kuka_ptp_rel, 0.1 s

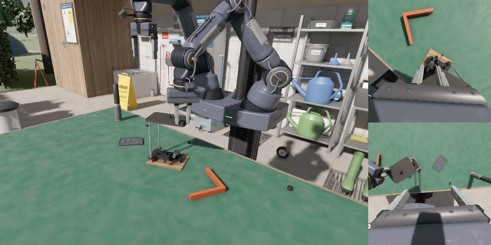R joints -14 15 -1 84 -19 86 15, 447 -212 421, -1 0 -100, 0 -100 0, 110. L joints -55 57 -50 91 26 55 52, 480 33 207, 0 0 -100, 76 -65 0, 30. Torso joints 565. Base. Camera 1045 528 501, -70 -61 -37, -66 75 3

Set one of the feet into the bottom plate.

L: GRIP(34.1)
